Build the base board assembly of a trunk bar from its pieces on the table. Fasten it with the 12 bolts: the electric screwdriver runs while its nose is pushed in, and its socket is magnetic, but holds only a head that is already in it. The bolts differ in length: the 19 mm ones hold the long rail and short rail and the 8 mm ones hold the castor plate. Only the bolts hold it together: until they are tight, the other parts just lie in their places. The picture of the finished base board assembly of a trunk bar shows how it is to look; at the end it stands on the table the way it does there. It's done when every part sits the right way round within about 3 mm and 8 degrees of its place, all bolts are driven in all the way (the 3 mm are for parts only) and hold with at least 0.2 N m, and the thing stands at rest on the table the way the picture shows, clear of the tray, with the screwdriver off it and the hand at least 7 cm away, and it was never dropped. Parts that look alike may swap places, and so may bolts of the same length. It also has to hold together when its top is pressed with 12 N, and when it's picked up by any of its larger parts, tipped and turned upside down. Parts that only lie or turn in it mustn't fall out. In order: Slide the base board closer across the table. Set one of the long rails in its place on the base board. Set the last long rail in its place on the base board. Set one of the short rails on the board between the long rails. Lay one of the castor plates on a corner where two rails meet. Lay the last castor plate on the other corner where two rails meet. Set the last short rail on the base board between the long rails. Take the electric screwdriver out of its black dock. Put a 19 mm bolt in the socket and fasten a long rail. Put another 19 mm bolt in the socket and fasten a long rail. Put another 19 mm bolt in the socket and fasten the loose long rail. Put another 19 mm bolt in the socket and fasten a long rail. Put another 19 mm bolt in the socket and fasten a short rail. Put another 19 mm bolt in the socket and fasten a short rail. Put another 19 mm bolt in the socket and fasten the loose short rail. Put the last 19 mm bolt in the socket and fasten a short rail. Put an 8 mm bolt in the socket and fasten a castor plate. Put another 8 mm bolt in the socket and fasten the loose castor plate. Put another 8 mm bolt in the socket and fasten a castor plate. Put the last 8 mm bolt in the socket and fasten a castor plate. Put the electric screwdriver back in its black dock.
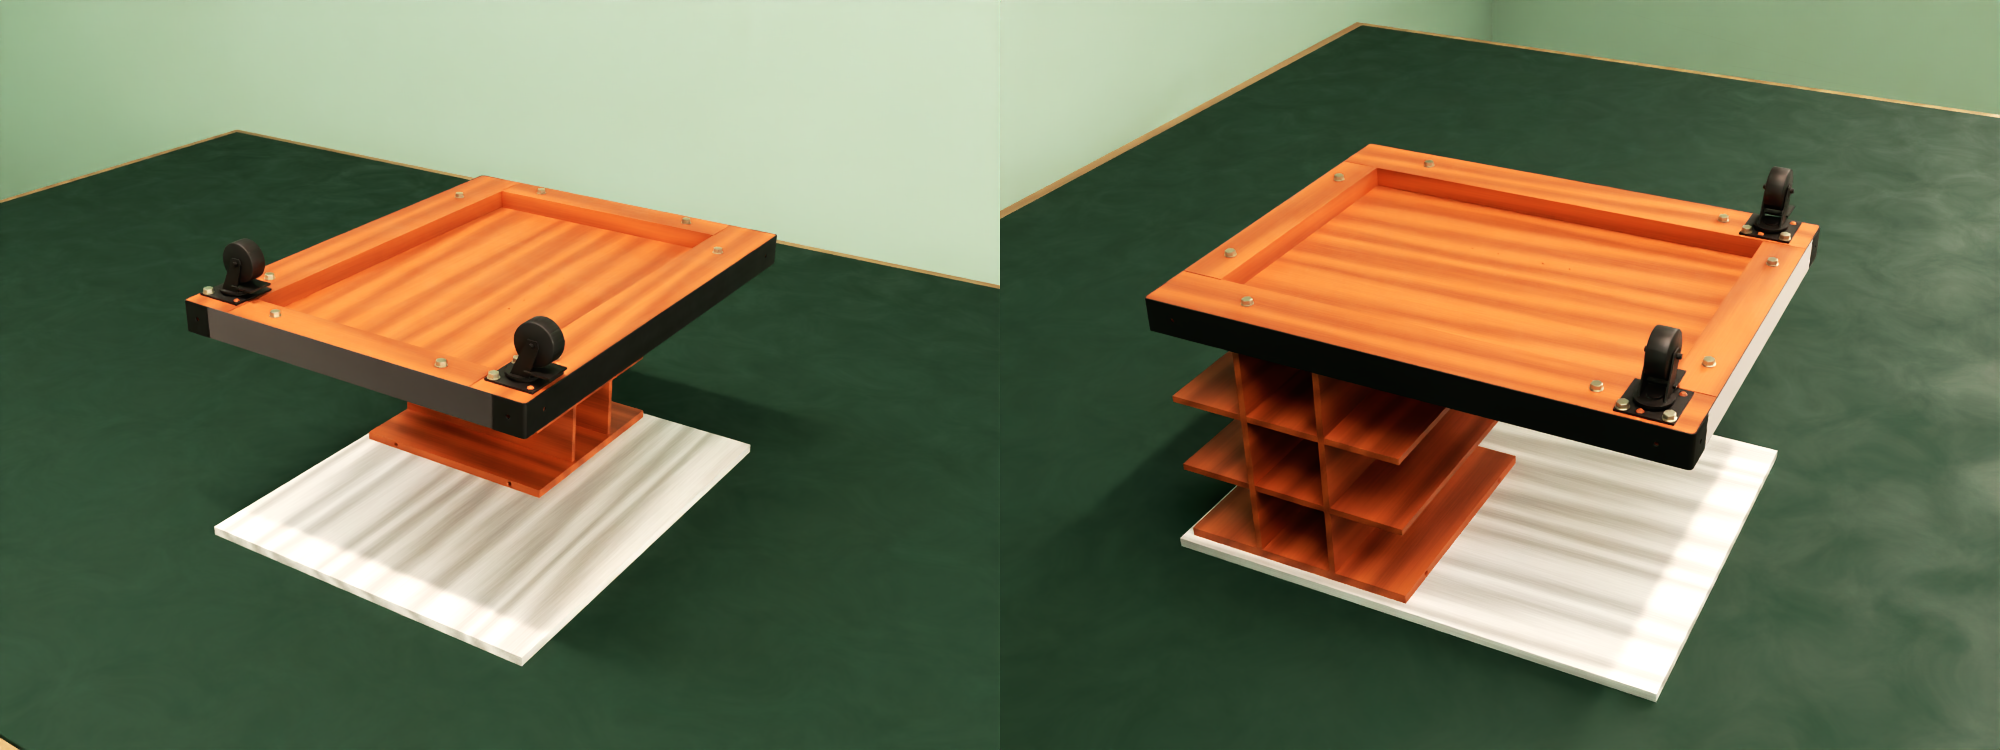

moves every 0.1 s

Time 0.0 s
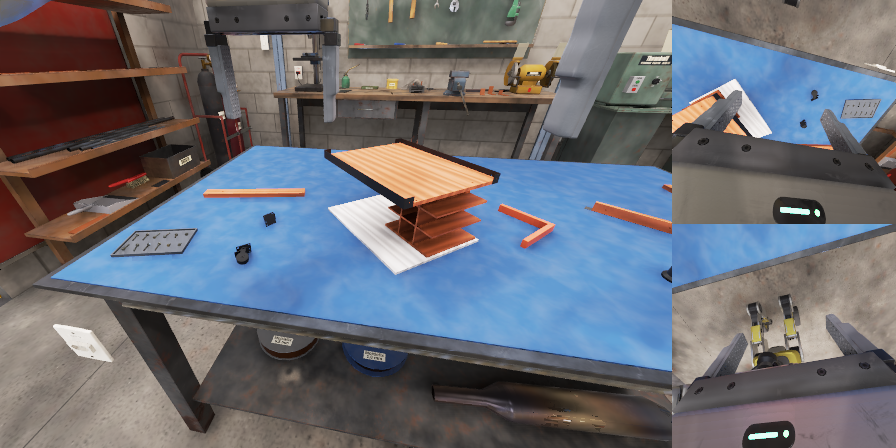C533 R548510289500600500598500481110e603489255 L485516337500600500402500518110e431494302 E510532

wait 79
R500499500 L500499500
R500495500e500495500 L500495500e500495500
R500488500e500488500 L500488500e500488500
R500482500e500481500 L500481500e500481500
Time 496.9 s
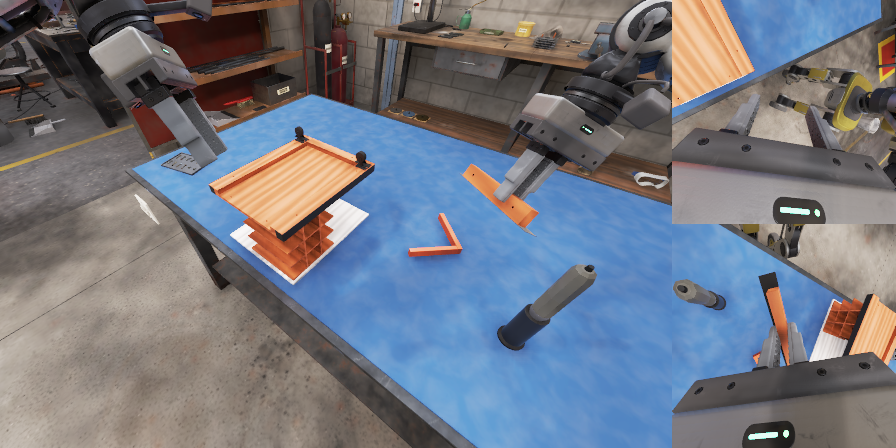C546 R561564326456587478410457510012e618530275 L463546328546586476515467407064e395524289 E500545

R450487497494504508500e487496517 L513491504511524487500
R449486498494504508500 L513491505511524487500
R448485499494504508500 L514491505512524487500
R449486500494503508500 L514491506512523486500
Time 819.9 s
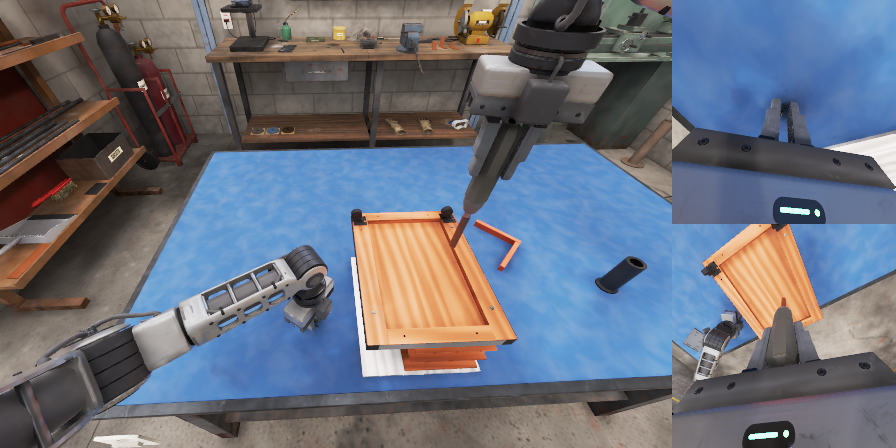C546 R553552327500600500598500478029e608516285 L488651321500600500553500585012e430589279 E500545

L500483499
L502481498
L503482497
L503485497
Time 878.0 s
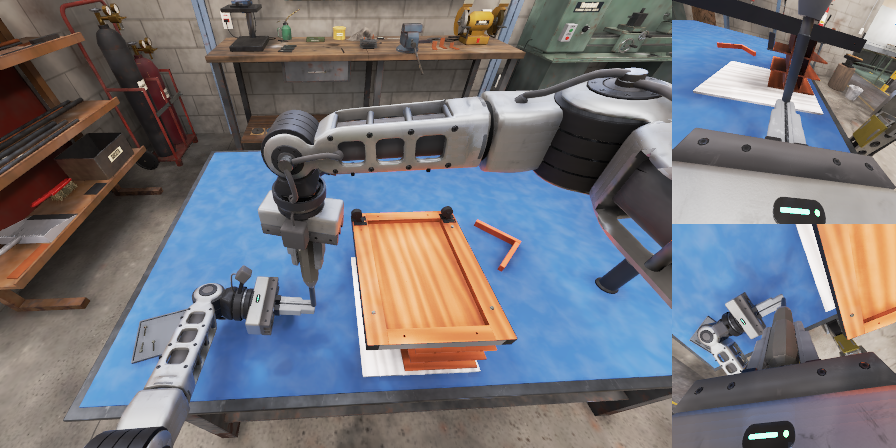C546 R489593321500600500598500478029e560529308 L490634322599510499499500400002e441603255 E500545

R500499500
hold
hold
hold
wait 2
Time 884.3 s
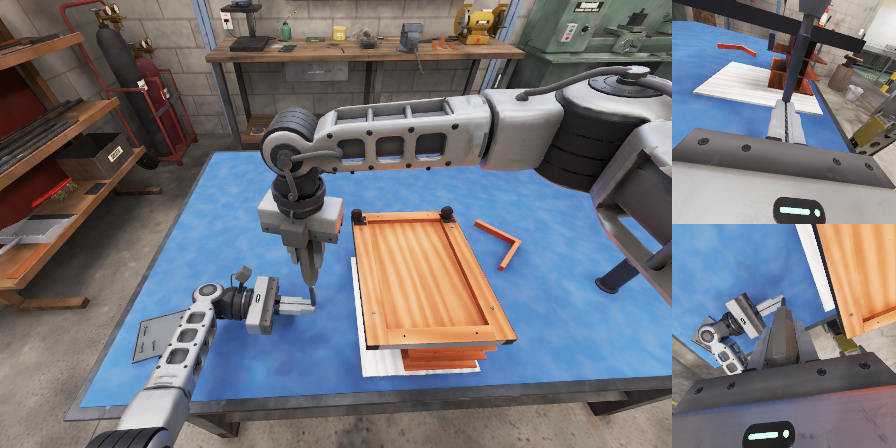C546 R489593321500600500598500478029e560529308 L490634322599510499499500400001e441603255 E500545

L500499500500500499515
R500501500 L500499500500500499511
hold
hold
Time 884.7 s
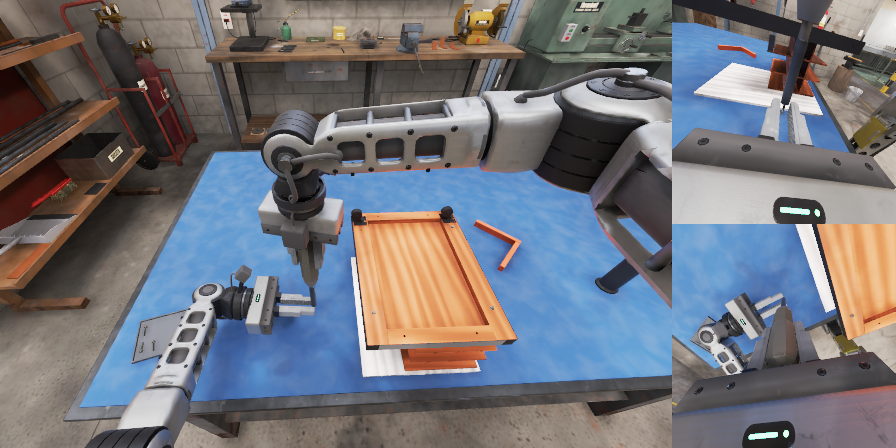C546 R489593321500600500598500478029e560529308 L490633322600509499499500400012e441603255 E500545

hold
hold
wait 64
R500498500 L499500500
R500492500 L492500501501500501500
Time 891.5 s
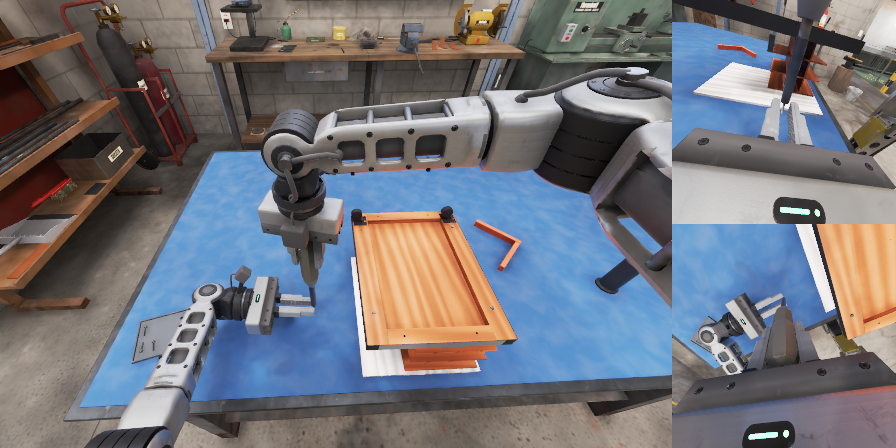C546 R489593321500600500598500478029e560529308 L490634322600509499499500400012e441603255 E500545

R500485500 L482500501503500501500
R500479500 L472499500511501504500
R499473500 L467499499521503507500
R499465501 L470500497529505510500
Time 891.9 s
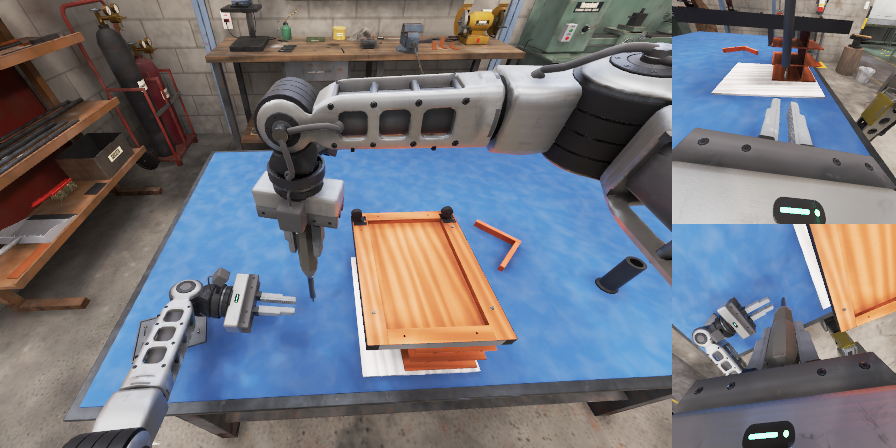C546 R489583321500600500598500478029e560525308 L478633322599517500496522403012e435603254 E500545

R499458501 L476502496533507511500
R500454500 L480501496535509512500
R501453500 L481499496535510512500
R505456507 L482500496534512512500
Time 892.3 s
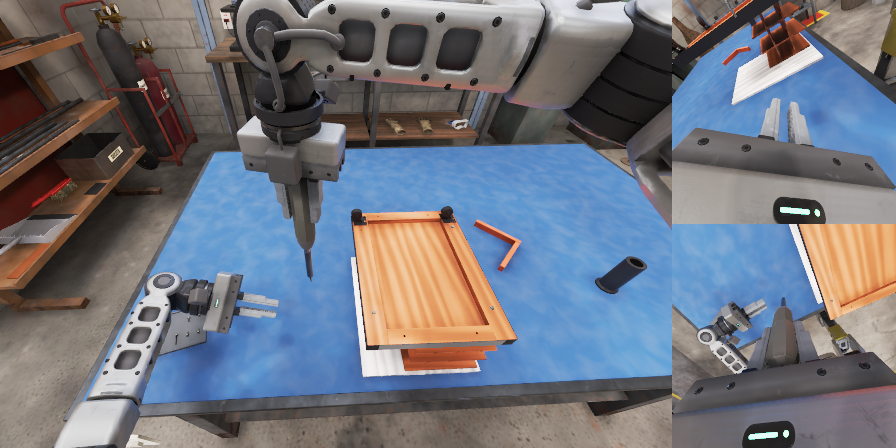C546 R489564322500600500598500478029e560516306 L469634320594534500476564427012e428602250 E500545

R510463515 L483501496533514512500
R518477525 L483501497533515512500
R525490532 L482501497533516511500
R528499536 L482500497532518511500
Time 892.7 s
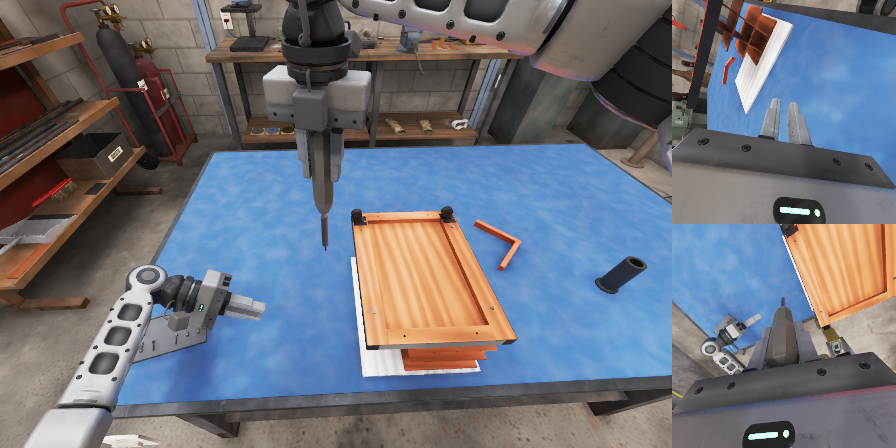C546 R498556333500600500598500478029e563512305 L461634319587550500452583473012e422601248 E500545

R528502538 L481500497531520512500
R529502537 L481501496530521512500
R529501535 L481501496529522512500
R525500532 L481501496528523512500
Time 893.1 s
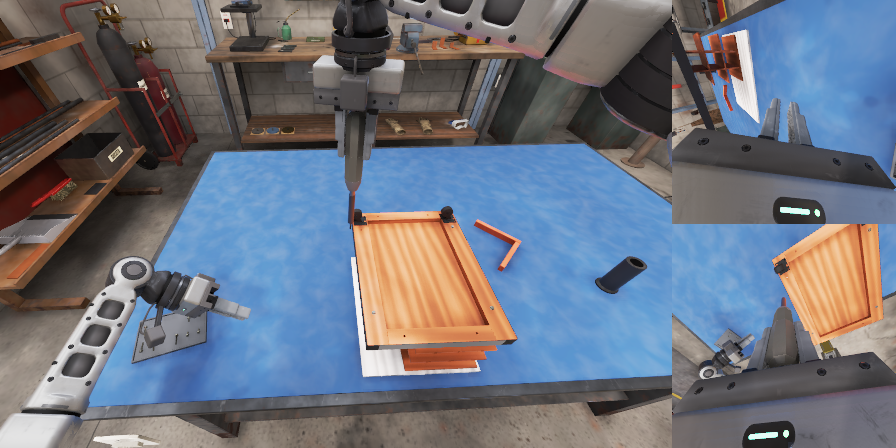C546 R510557348500600500598500478029e567514305 L453634317576565499438573527012e414598246 E500545

R519500527 L481500497527524512500
R513500519 L481500497525525512500
R509500512 L481501496524527512500
R505499506 L481501496523528512500
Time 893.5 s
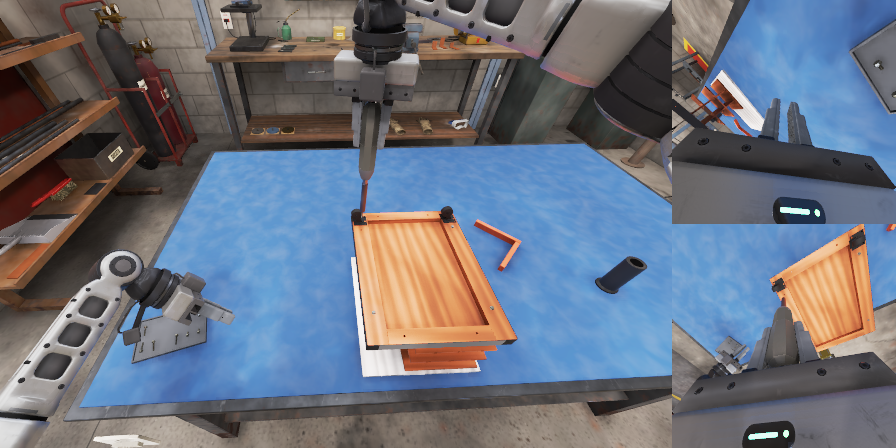C546 R515557355500600500598500478029e566515305 L446635316565576499444548567012e407595244 E500545

R502499502 L480500496522529512500
L480500496521530512500
L480499496520531512500
L480500497518532512500
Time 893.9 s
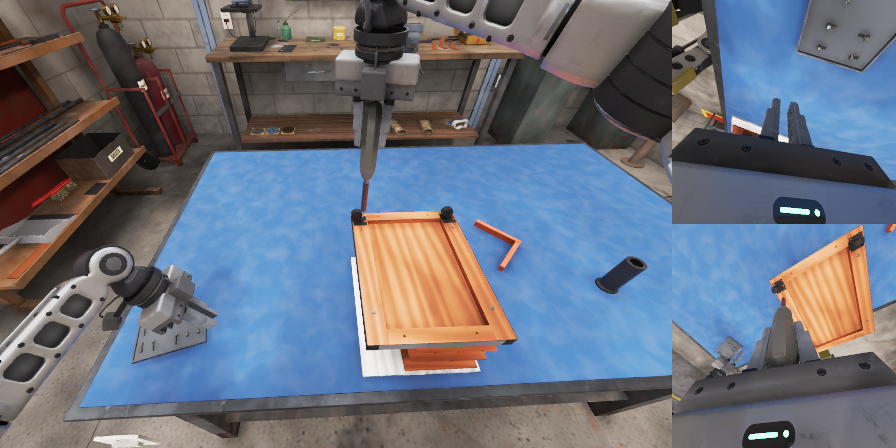C546 R516557356500600501598500478029e566515305 L437634314548588500481511598012e399589243 E500545

L480501497516532512500
L480500498515533512500e487489501
L480499498514534511500
L480499497512534512500
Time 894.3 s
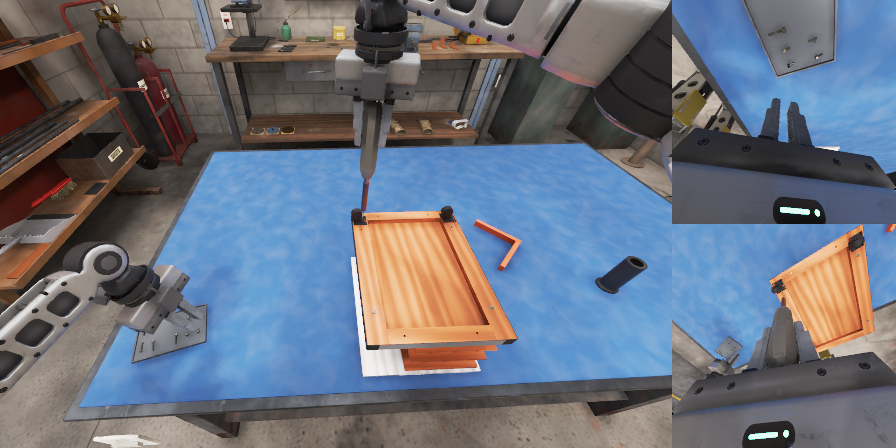C546 R516557356500600501598500478029e566515305 L429634314534594500524492597012e393584244 E500545

L480499497510534512500
L480499496509535512500
L479498495507536512500
L480499495505536512500
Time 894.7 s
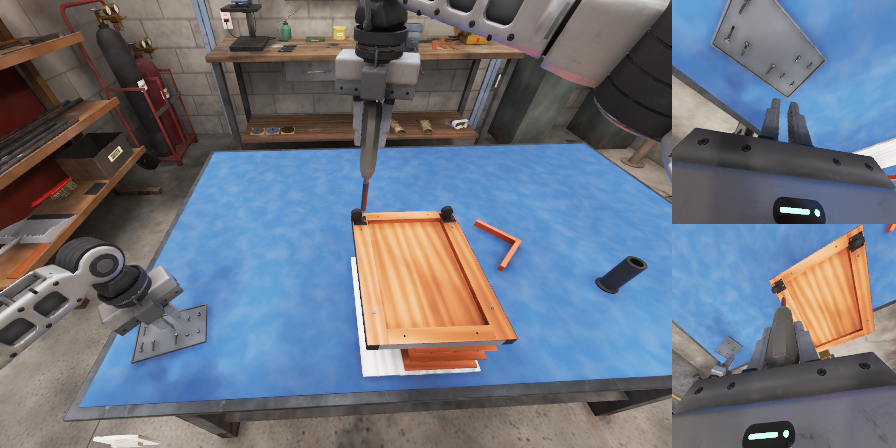C546 R516557356500600501598500478029e566515305 L419634312514599499575490566012e387577244 E500545

L481501496504535511500
L484506497503530509500
L487511497501523508500
L493513498500514505500
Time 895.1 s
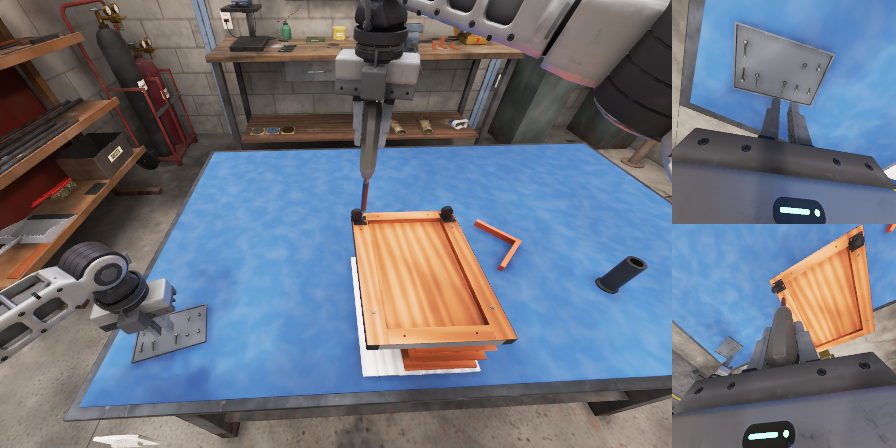C546 R516557356500600501598500478029e566515305 L413637310501600499595500531012e384572245 E500545

L498512500
hold
L500502500500500500500
hold
L500500500
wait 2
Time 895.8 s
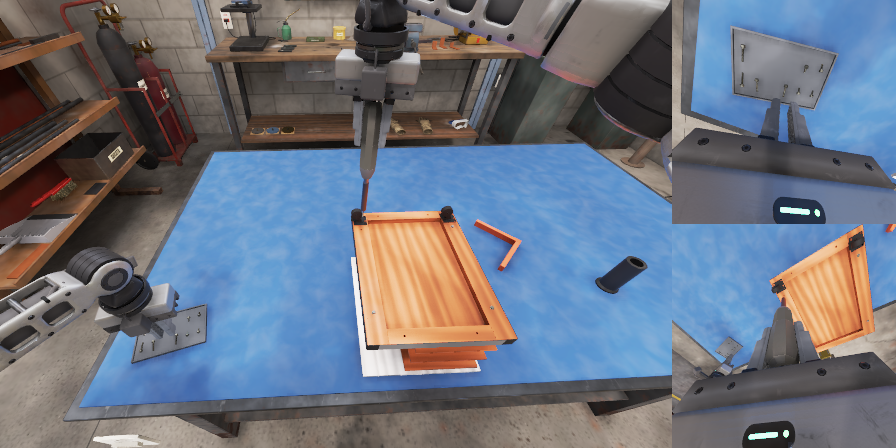C546 R516557356500600501598500478029e566515305 L413640311500600500596500528012e384573245 E500545

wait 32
R500500500
R500505498
R500511497
R500513497
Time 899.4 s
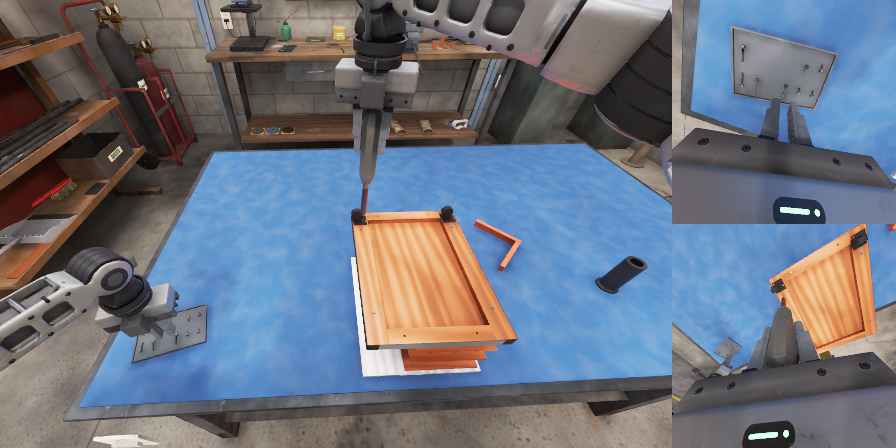C546 R516561355500600501598500478029e567516306 L413640311500600500596500528012e384573245 E500545

R500512499
R500511500
R500510500
R499507500
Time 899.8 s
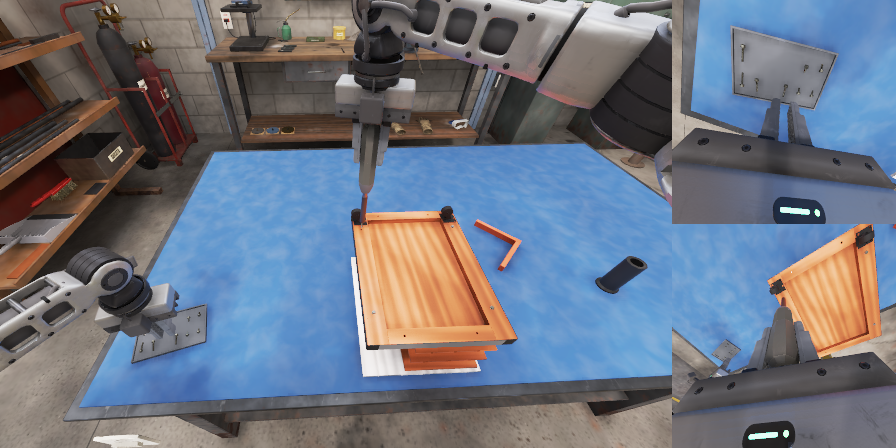C546 R516565355500600501598500478029e568519306 L413640311500600500596500528012e384573245 E500545

R499505500
R499505500
R500505500
R500503500
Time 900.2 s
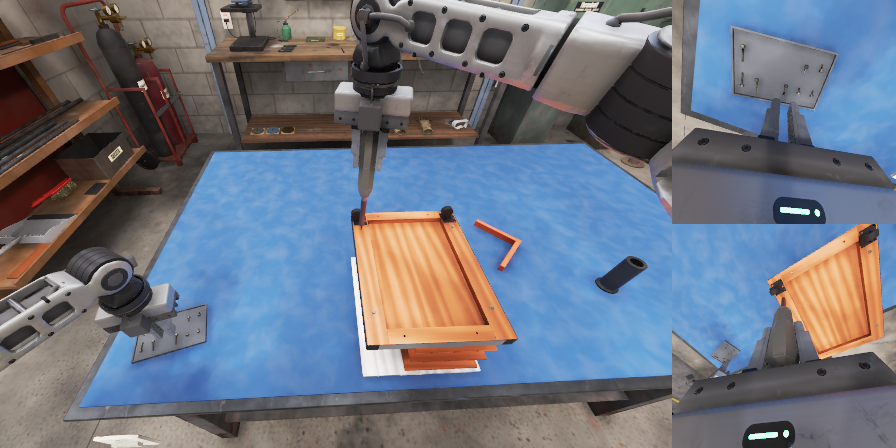C546 R516568355500600500598500478029e568520306 L413639311500600500596500528012e384573245 E500545

hold
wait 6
R500501500
R500504500
R500506500
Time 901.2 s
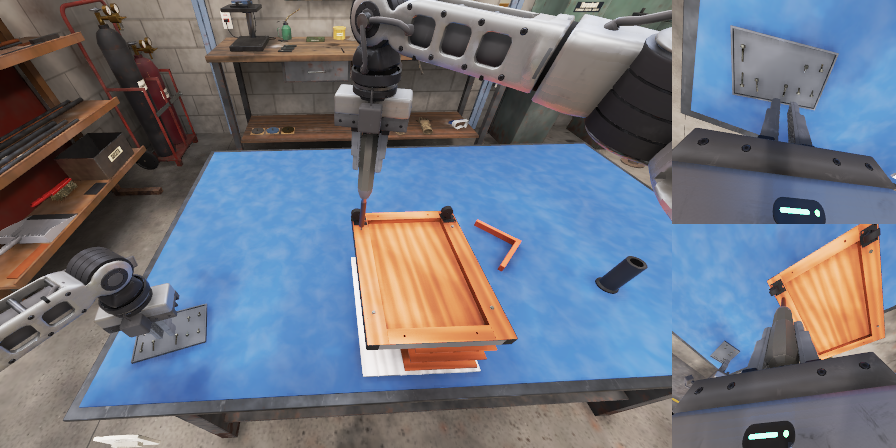C546 R516569355500600500598500478029e568521306 L413639311500600500596500528012e384573245 E500545

R500506500
R500506500
R500507500
hold
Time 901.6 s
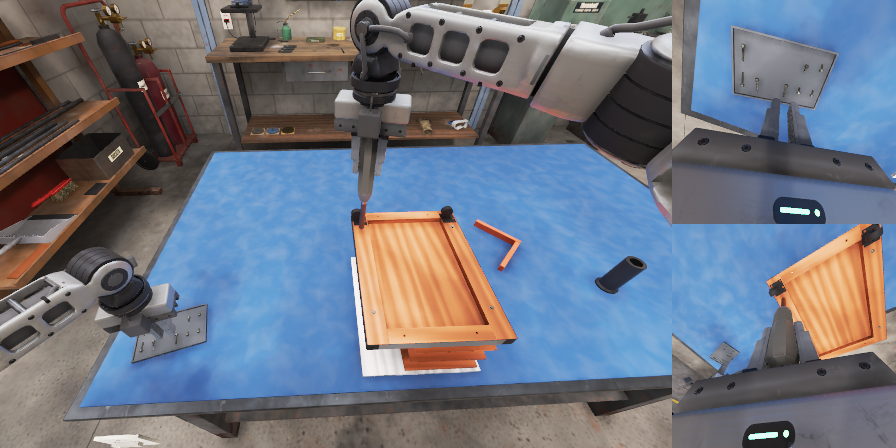C546 R516570355500600501598500478029e569521306 L413640311500600500596500528012e384573246 E500545

R500506501
hold
R500506500
R500506500
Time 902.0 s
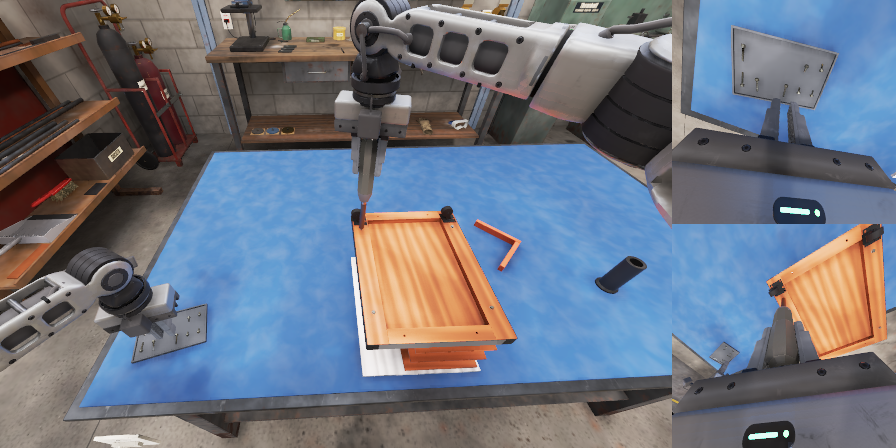C546 R516571355500600500598500478029e569522307 L413640311500600500596500528012e384573246 E500545

R500507500
hold
hold
R500506501
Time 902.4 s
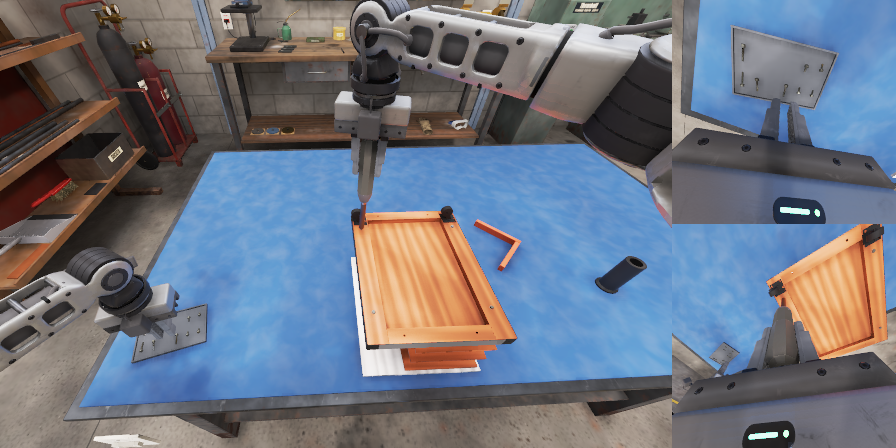C546 R516571355500600501598500478029e569522307 L413640311500600500596500528012e384573246 E500545

hold
hold
hold
R500507500
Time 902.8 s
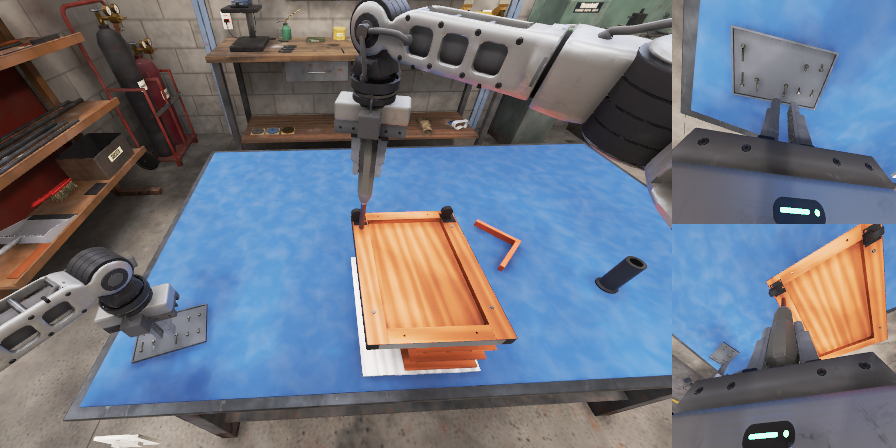C546 R516571355500600501598500478029e569522307 L413639311500600500596500528012e384573246 E500545

hold
hold
hold
hold
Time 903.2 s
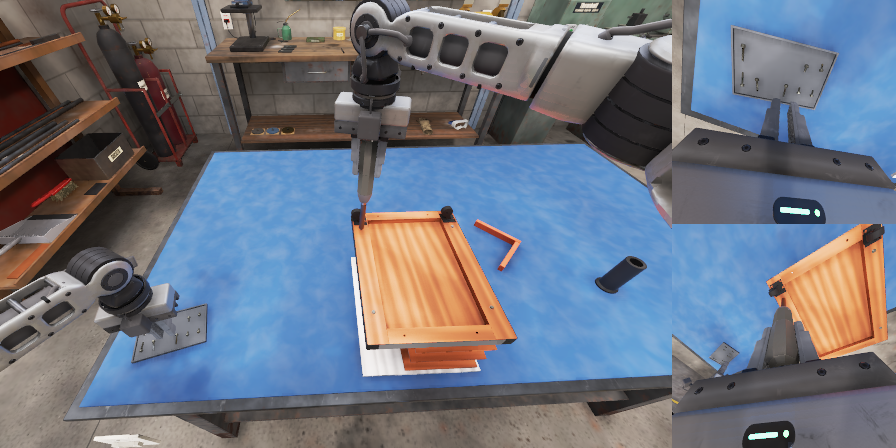C546 R516571355500600501598500478029e569522307 L413639311500600500596500528012e384573246 E500545

R500507501
hold
hold
R500508500
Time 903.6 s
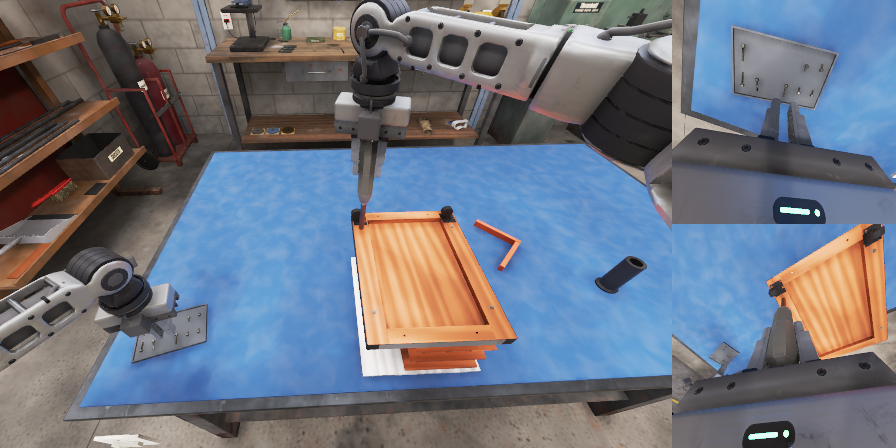C546 R516571355500600501598500478029e569522307 L413639311500600500596500528012e384573246 E500545

hold
hold
hold
R500508501
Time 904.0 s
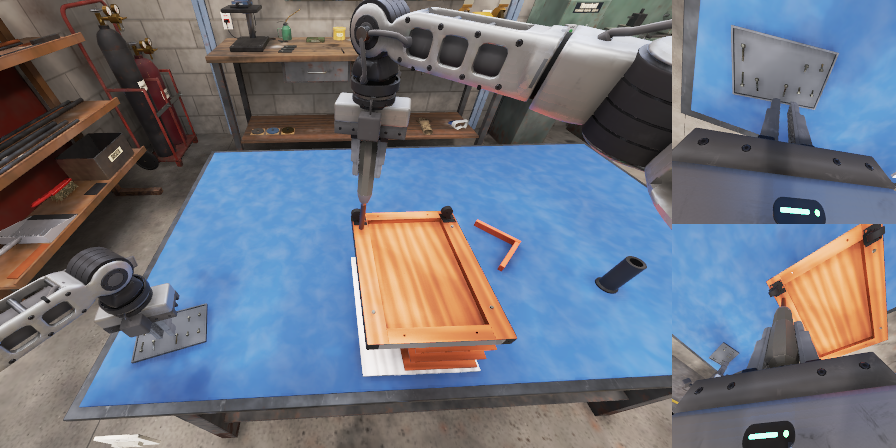C546 R516571355500600501598500478029e569522307 L413639311500600500596500528012e384573246 E500545

hold
hold
hold
hold
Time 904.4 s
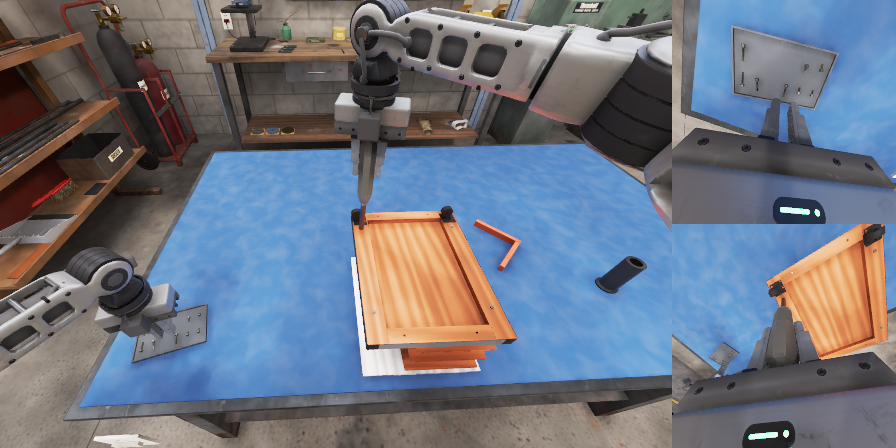C546 R516572355500600501598500478029e569522307 L413639311500600500596500528012e384573246 E500545

hold
hold
hold
hold
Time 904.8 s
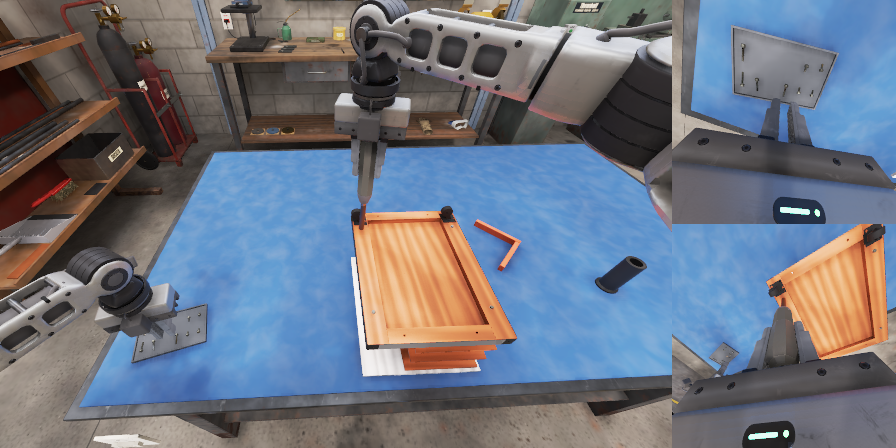C546 R516572355500600501598500478029e569522307 L413639311500600500596500528012e384573246 E500545

hold
R500508500
hold
hold
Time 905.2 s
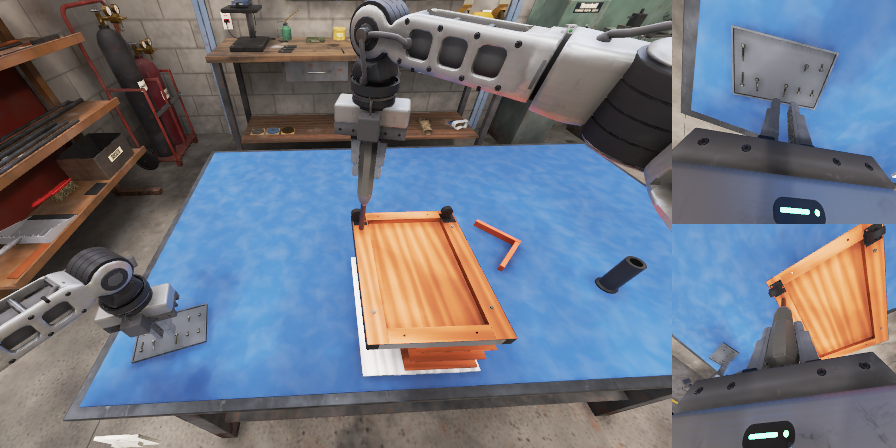C546 R516572355500600501598500478029e569522307 L413639311500600500596500528012e384573246 E500545

hold
hold
hold
hold
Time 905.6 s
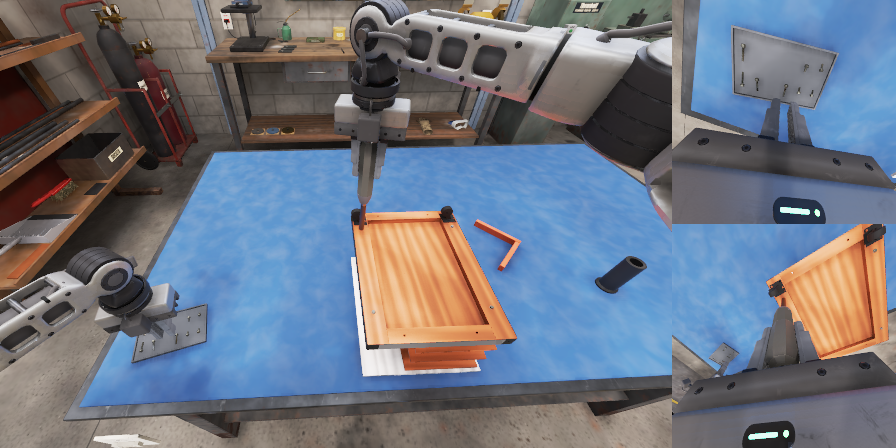C546 R516572355500600501598500478029e569522307 L413639311500600500596500528012e384573246 E500545

hold
R500508501
hold
hold
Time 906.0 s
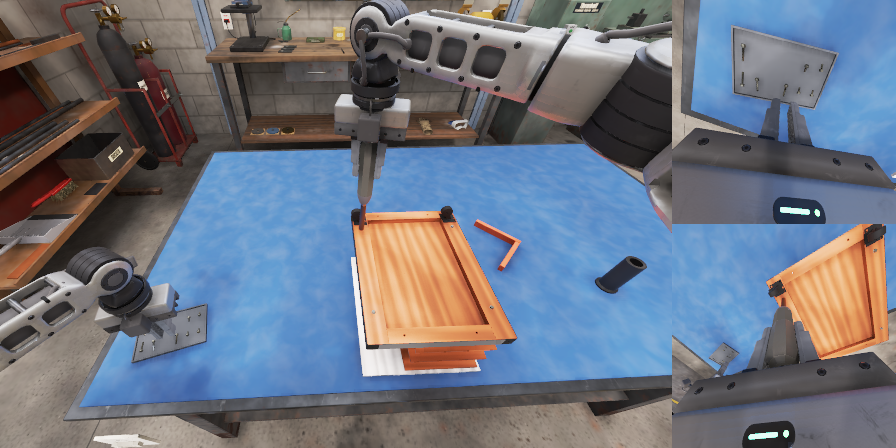C546 R516572355500600501598500478029e569522307 L413639311500600500596500528012e384573246 E500545

hold
hold
hold
hold
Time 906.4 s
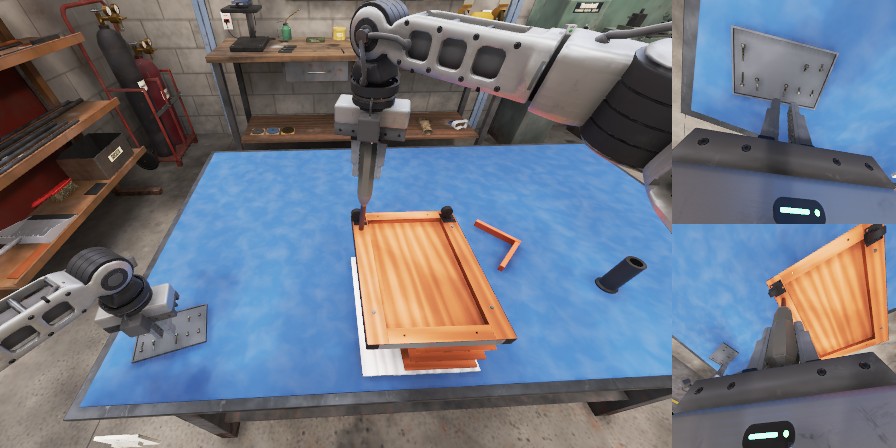C546 R516572355500600501598500478029e569522307 L413639311500600500596500528012e384573246 E500545

hold
hold
hold
hold
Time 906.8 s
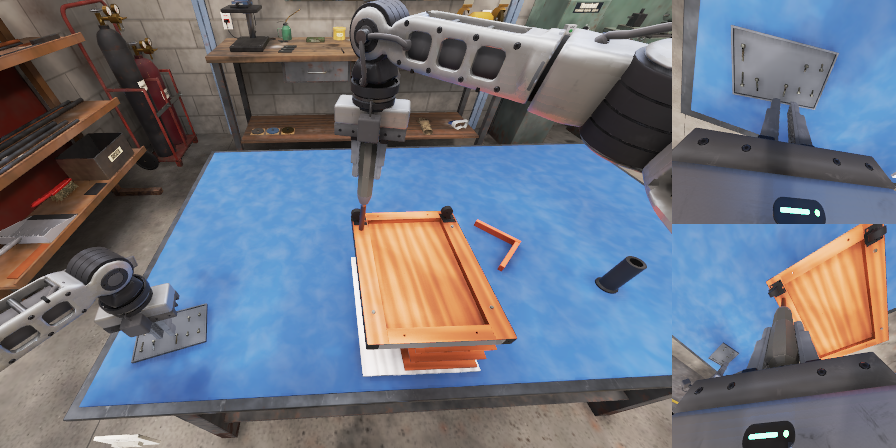C546 R516572355500600501598500478029e569522307 L413639311500600500596500528012e384573246 E500545

hold
hold
hold
R500507500
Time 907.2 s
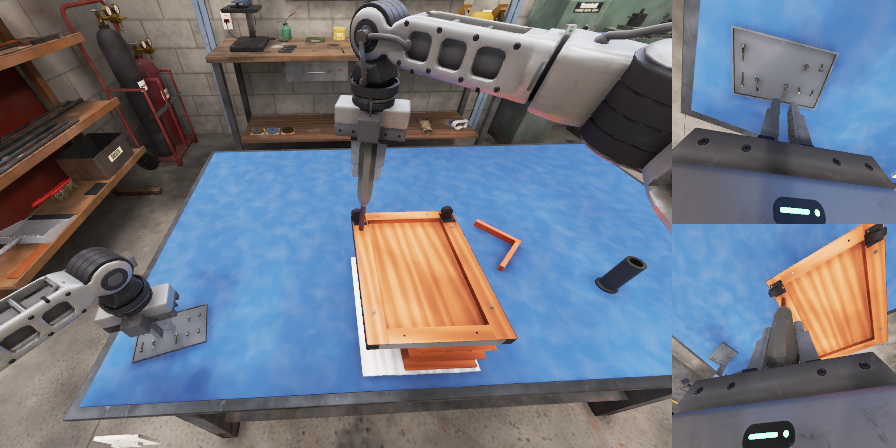C546 R516572355500600500598500479029e569522307 L413639311500600500596500528012e384573246 E500545

hold
hold
hold
hold
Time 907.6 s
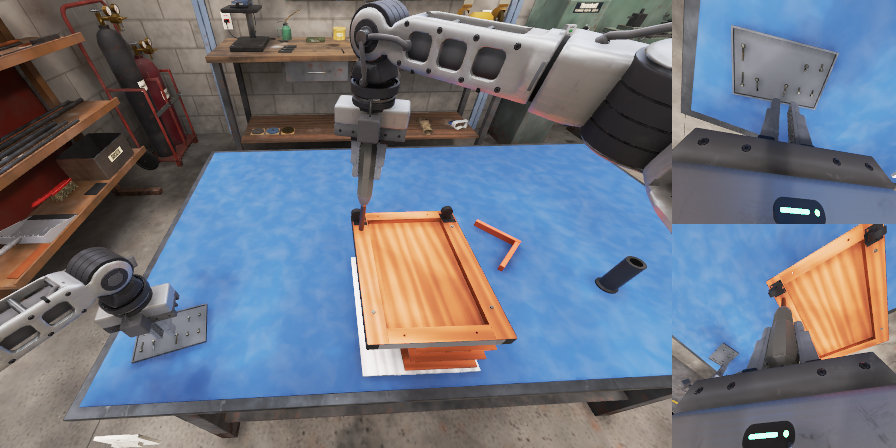C546 R516572355500600501598500478029e569522307 L413639311500600500596500528012e384573246 E500545

hold
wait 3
L500505500
L500512500500501500500
L501517501e507509498
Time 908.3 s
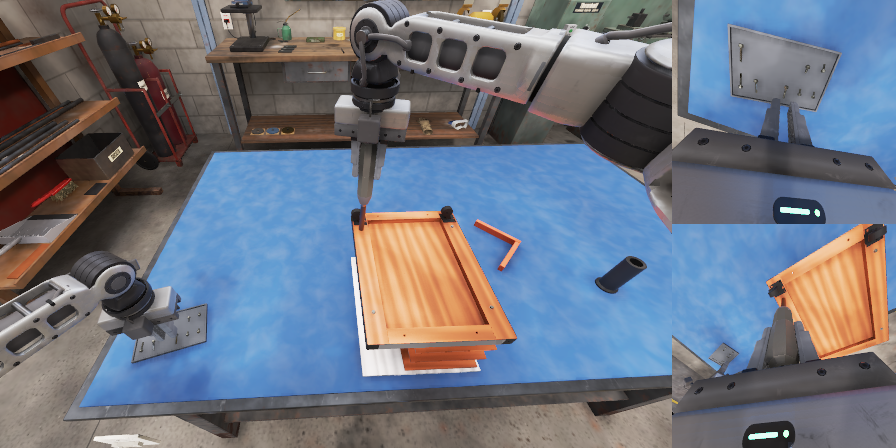C546 R516572355500600501598500478029e569522307 L413643311500600500596500527012e385574246 E500545

L501518502500501500500
L500515501500501500500
L499512501
L499510501
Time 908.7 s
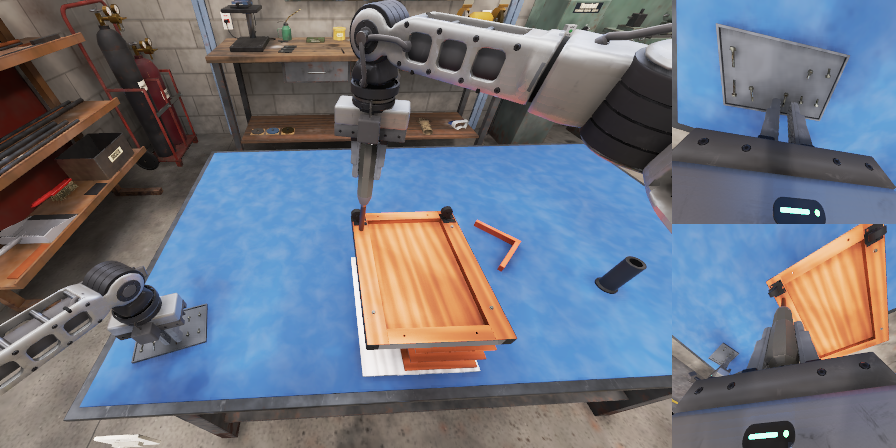C546 R516573355500600501598500478029e569522307 L413648311500600500596500527012e387577246 E500545

L500509501
L500508500
L500508500
hold
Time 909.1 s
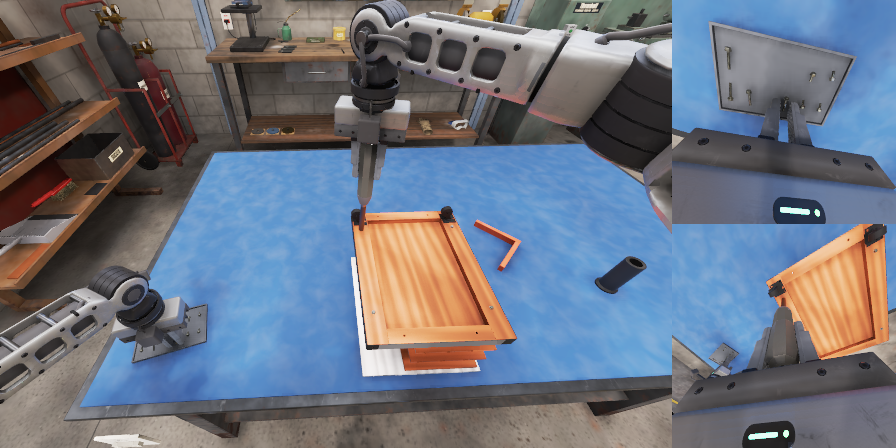C546 R516573355500600501598500478029e569523307 L413652311500600500596500527012e388579246 E500545

R500508501
L500503500
hold
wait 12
L500503500500500500496
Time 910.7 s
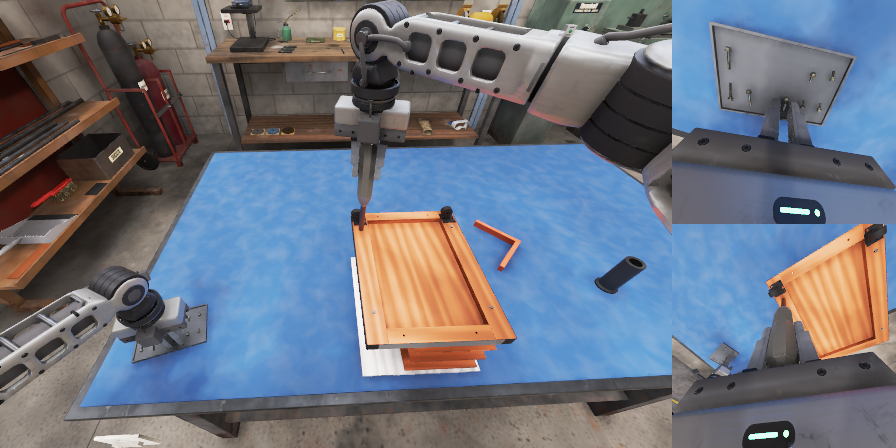C546 R516573356500600501598500478029e569523307 L413652311500600500596500527012e388579246 E500545

hold
hold
L500503500500500500497
hold
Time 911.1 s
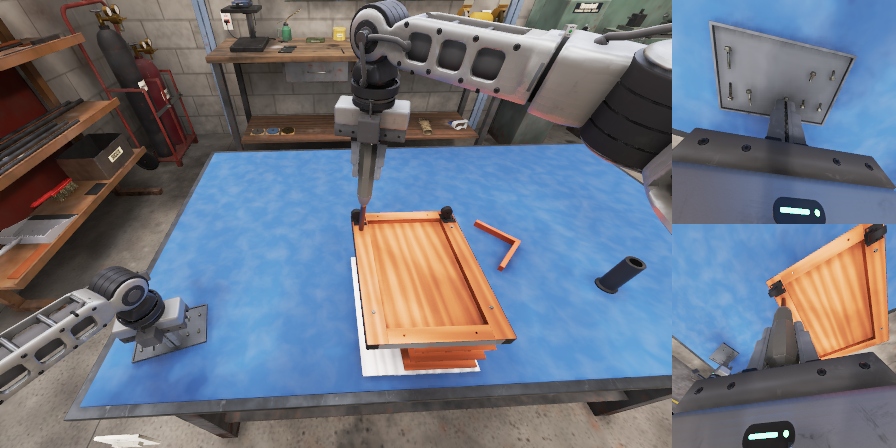C546 R516573356500600501598500478029e569523307 L413651311500600500596500527002e388578246 E500545

hold
hold
L500503501500500500497
hold
